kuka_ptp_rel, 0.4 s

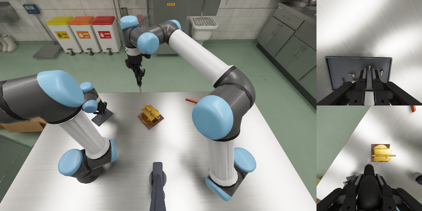R joints 39 27 53 80 90 90, 505 111 366, -1 0 -100, -78 -63 1, 35. L joints -21 8 136 143 90 -147, 468 435 28, -1 0 -100, 81 -58 0, 10. Camera -86 -1 856, 60 -1 -80, -2 -100 0

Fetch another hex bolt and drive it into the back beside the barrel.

R: GRIP(25.1)
L: PTP_REL {A1 0.03, A2 0.03, A3 0.08, A4 0.20, A5 0.01, A6 0.02}
L: GRIP(4.6)
